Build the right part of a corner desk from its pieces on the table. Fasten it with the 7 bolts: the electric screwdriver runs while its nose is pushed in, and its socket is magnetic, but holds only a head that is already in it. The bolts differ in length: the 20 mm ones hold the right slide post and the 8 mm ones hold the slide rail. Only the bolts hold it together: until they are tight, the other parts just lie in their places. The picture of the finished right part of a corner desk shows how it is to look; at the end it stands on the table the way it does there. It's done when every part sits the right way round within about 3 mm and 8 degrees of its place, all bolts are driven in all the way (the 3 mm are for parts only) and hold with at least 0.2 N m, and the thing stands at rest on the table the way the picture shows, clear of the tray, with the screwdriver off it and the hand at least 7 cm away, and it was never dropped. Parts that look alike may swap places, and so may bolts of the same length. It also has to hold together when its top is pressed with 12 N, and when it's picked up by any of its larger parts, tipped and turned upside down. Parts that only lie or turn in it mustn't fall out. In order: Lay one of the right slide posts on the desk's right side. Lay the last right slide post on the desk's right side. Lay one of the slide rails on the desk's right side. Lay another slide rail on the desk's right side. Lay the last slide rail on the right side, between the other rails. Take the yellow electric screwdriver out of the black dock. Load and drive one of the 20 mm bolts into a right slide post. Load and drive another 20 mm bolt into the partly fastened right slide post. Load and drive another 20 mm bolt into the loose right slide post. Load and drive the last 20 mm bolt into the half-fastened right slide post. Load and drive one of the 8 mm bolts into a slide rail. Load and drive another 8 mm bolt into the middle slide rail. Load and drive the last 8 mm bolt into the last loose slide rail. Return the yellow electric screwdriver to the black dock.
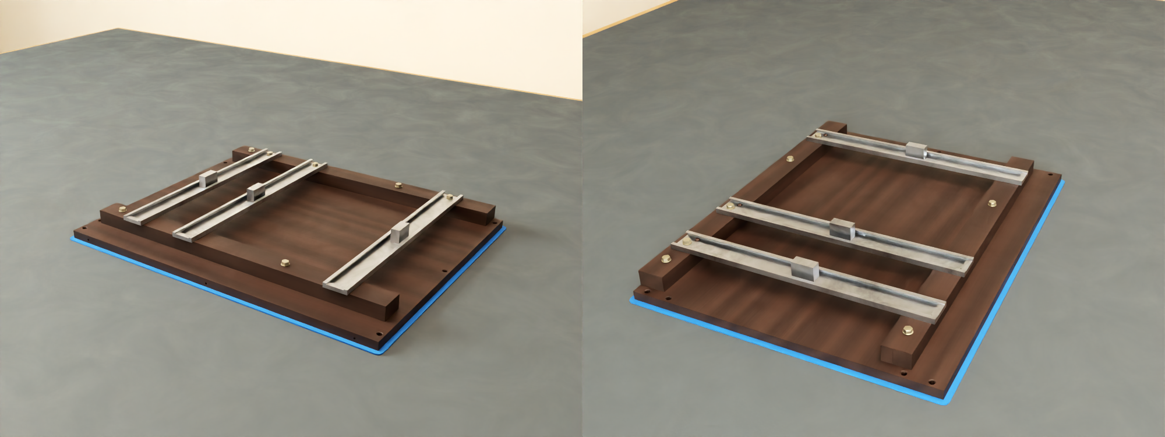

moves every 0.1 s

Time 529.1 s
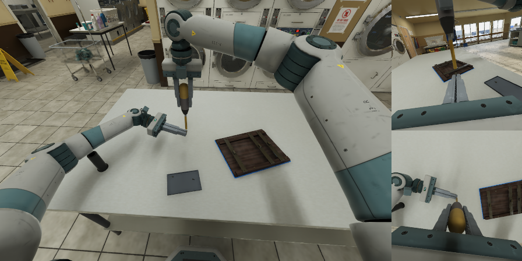C544 R486583374500600500600500495035e560527334 L486623374595521478477500403002e382595314

R500508499
R501504499 L501498499
R501502499
hold
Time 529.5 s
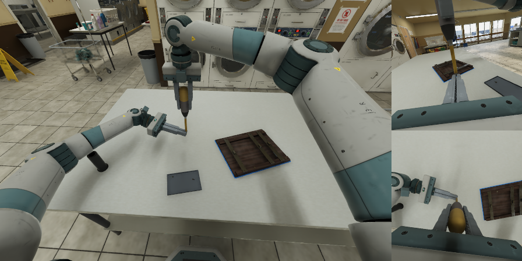C544 R485585374500600500600500495035e561528334 L486623374595521478477500403002e382595314

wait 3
R501498498
hold
R502498498
hold
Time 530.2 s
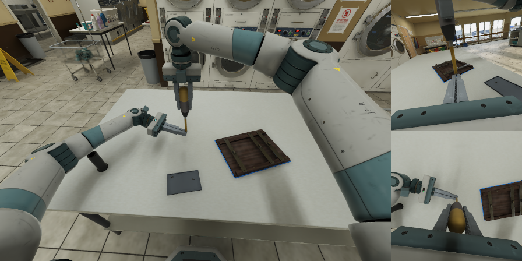C544 R485586374500600500600500495035e560529334 L486623374595521478477500403002e382595314

R502498499500501500500
R501498499500506500500
R501498499500515500500
R501498499500527500500
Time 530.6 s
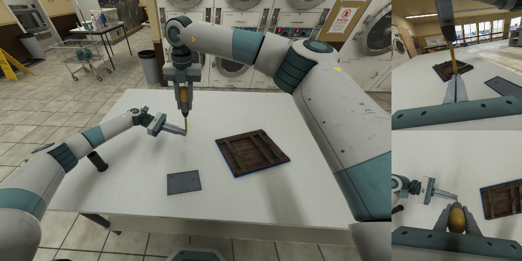C544 R485586374500600500599500490035e560528334 L486623374595521478477500403002e382595314

R501499498501539500500
R500498498501546500500
R500498498501550500500
R500498499500552500500
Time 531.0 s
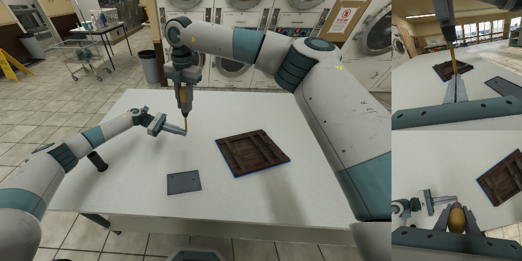C544 R485586374500600500585500447035e561527334 L486623374595521478477500403002e382595314

R500497499500552500500
R501497499500552500500
R501497499500552500500
R501497498501548500500
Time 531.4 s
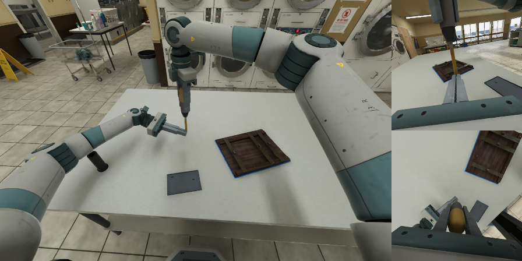C544 R485586374501600500542500409035e560525334 L486623374595520478477500403001e382595314

R501497498501539500500
R501497498501527500500
R501497499500515501500
hold
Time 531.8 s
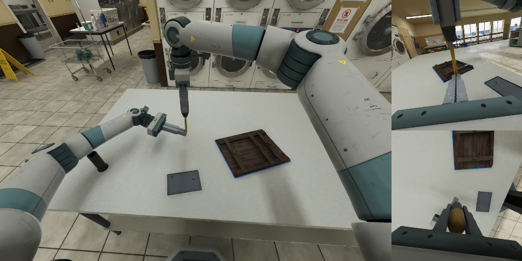C544 R485586374501600500507500400035e560524333 L486623374595520478477500403001e382595314

hold
R501497499500501500500
hold
hold
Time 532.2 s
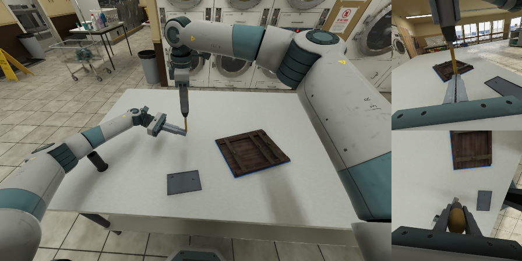C544 R485586374500600500505500400035e560524333 L486623374595520478477500403001e382595314

hold
hold
hold
hold
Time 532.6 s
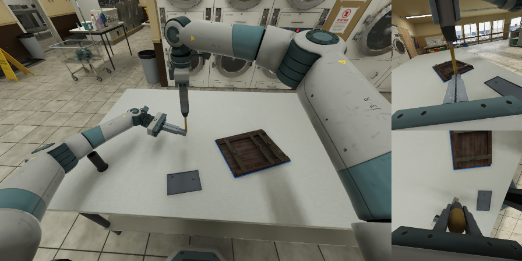C544 R485586374500600500505500400035e560524333 L486623374595520478477500403001e382595314

hold
hold
hold
hold
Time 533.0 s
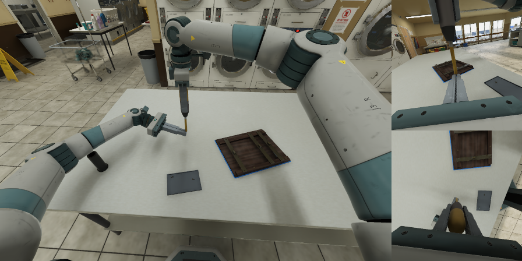C544 R485586374500600500505500400035e560524333 L486623374595520478477500403001e382595314

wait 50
R501498498
R501499498
hold
R501499499
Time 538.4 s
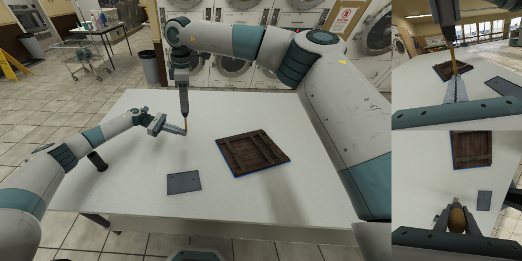C544 R485586374500600500505500400035e560524333 L486623374595521478477500403002e382595314

hold
L501498498500500500514
L501498498500500500508
hold
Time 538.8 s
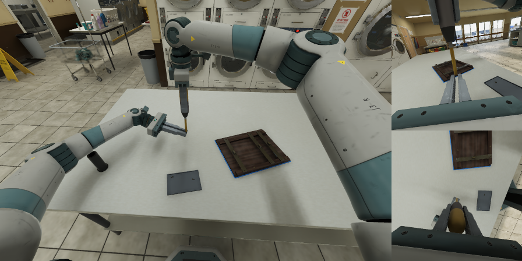C544 R485586374500600500505500400035e560524333 L486623374595521478477500403010e382595314

L501499499
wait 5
R501497498 L499499499
R501496498 L496498500
R504495497500499500500 L493498499502501501500
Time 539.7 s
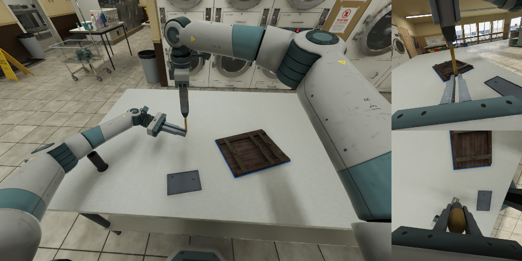C544 R485586374500600500505500400035e560524333 L485623374595521478477500403010e382595314

R507493497500498500500 L490497498506501501500
R516493496500495500500 L491499494513503503500
R527495494500491500500 L494501489520504504500
R540498491500485500500 L500504485526507506500e488491497
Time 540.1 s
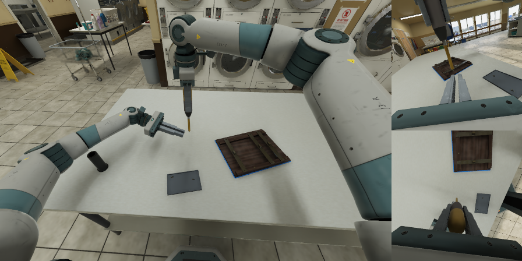C544 R490585373501600500511500401035e564523333 L483623372594527478474513404010e379594313

R551500490500481500500e549503494 L505506481531509507500
R559503488500478500500 L507507479534511507500
R564505486500477500500 L509507477535513508500
R567507485499477500500 L509507476535514508500
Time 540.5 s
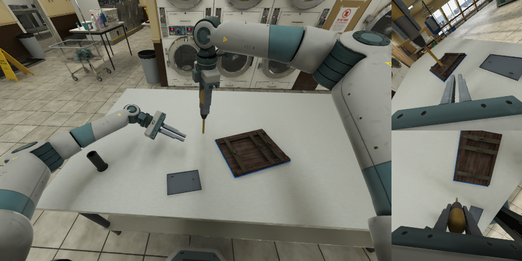C544 R508586370500600501535501406035e581524331 L484625366589542480461543419010e374590311

R569508485499476500500 L510507476535516508505
R570507485499476500500 L510507477534517508500
R570506485500476500500 L510506479533518509497
R570506484500476500500 L509506479533520509500e501487507
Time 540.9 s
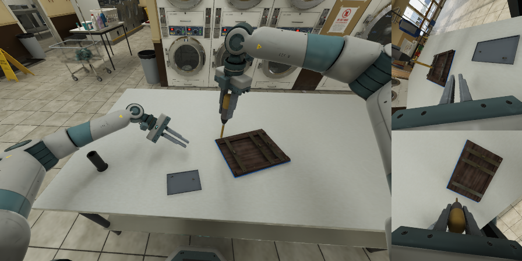C544 R530589366500600500558500419035e602528325 L487628359580557483444564448012e372588310

R570508484500476500500 L509505478532521510500
R569509483499476500500 L509506478531522510500
R568509483499476500500 L509506478529523510500
R568508484500477499500 L508506478528524510500
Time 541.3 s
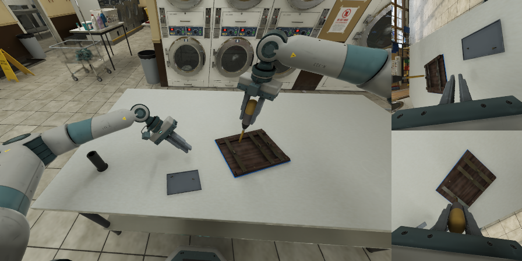C544 R552592361499600500577500437035e620532315 L490630353570570487428569487012e372583313

R569507486500477499500e546511463 L507506478527525510500
R568507486500476499500 L506506477526527511500
R567506486500476500500 L506507477525528511504
R565507484500476500500 L507507477524529512500
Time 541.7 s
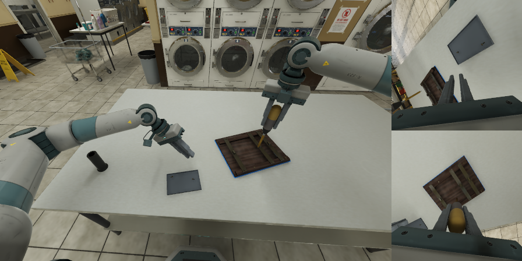C544 R573595357500600500591500459035e635536303 L492633346557581490423558528016e375580317

R565508484500476500500 L507507478523529512497
R563509484500477500500 L507506478522530512500
R560510484500478499500e528509461 L506506479520530513500
R552510487500481499500 L505505479519531513500e528485521
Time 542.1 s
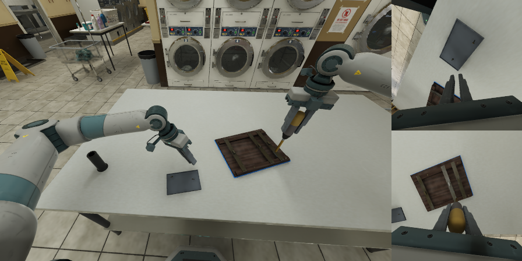C544 R593599353500600500599500483035e646541289 L494635339543590494432536564013e382577322

R541510489500485499500 L505505479518532513500
R527509493500490500500 L505505479516533514500
R515509496 L505505479515533514500
R506506498 L505506479513532514500
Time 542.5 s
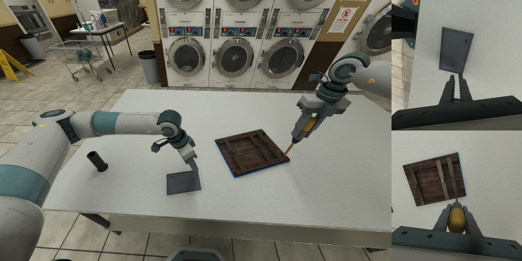C544 R602603351500600500600500494035e651543282 L496637333527596499456514589013e391573329

L505508480511530513500
L504511483509525511500
L502515487506519509500
L500515492504512506500
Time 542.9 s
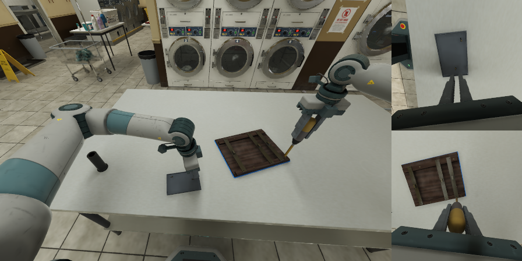C544 R603604351500600500600500494035e651543281 L497641328515599502481501598013e402571334

R499497499 L500513495
L499509498
hold
hold
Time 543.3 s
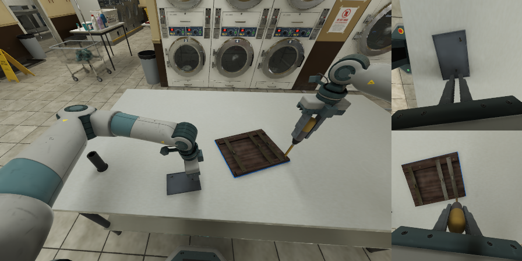C544 R603603351500600500600500494035e651543281 L498644328514599503484500599013e404572335

hold
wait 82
R499498500
R498499501
R498502501
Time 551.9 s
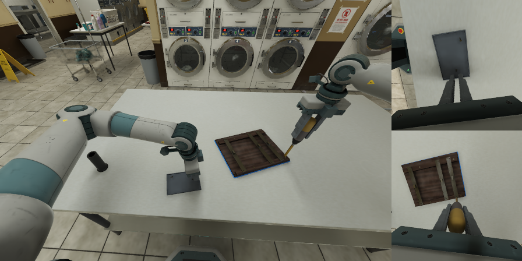C544 R603604351500600500600500494035e651543281 L498644328514599503484500599013e404572335

R498505501
R498507500
R498509500
R498509499
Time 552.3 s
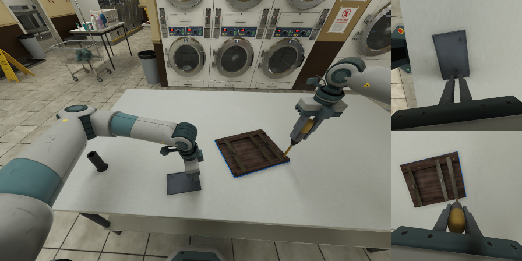C544 R602606352500600500600500494035e651544282 L498644328514599503484500599013e404572335

R499508499
R499506499
R499505499
R499503499
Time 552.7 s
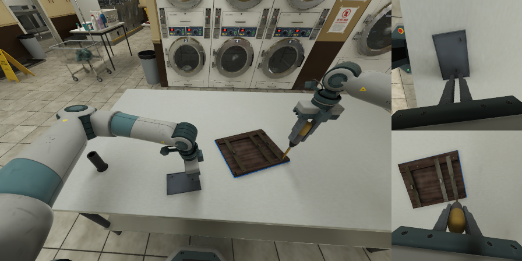C544 R602609352500600500600500494035e651545282 L498644328514599503484500599013e404572335

R498502500
hold
R499500499
hold
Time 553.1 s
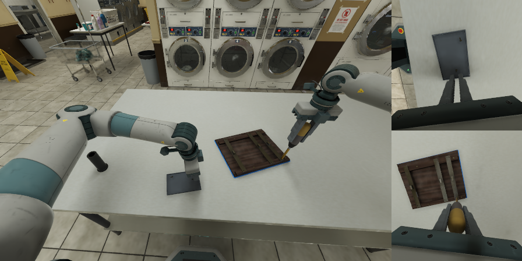C544 R602611352500600500600500494035e651546282 L498644328514599503484500599013e404572335

hold
hold
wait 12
R499499499
R499501499
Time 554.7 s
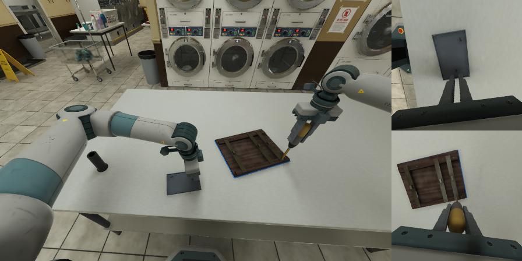C544 R602611352500600500600500494035e651546282 L498644328514599503484500599013e404572335

R499502499
hold
hold
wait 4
R499502499
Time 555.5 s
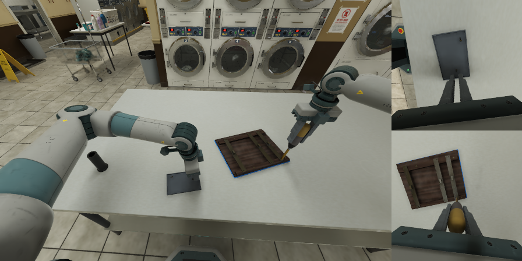C544 R603611352500600500600500494035e651546282 L498644328514599503484500599013e404572335

hold
R499503499
hold
hold
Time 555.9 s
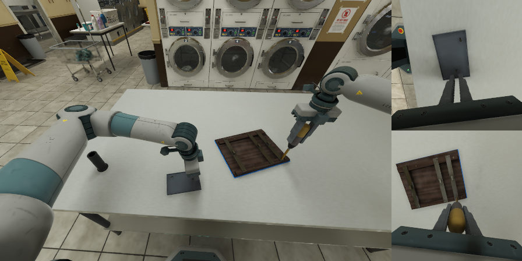C544 R603612352500600500600500494035e651547282 L498644328514599503484500599013e405572335

R499502499
R499503499
hold
hold
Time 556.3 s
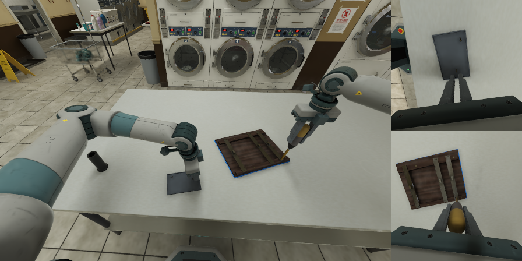C544 R603612352500600500600500494035e651547282 L498644328514599503484500599013e405572335

hold
R499503499
hold
hold
